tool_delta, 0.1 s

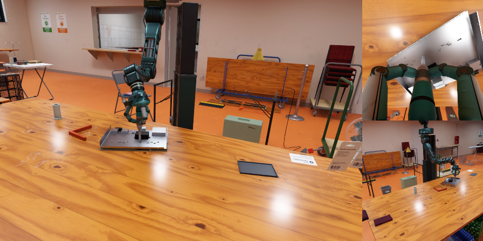R -177 378 995, 2 100 -1, -53 2 85, 24, tips 0 -21 136, 19 11 136, -16 9 136. Base. Camera 494, 2 34 94, 100 -5 0

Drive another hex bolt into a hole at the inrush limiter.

R500501501500500500485t500516488i482485485m514487488 B500500500
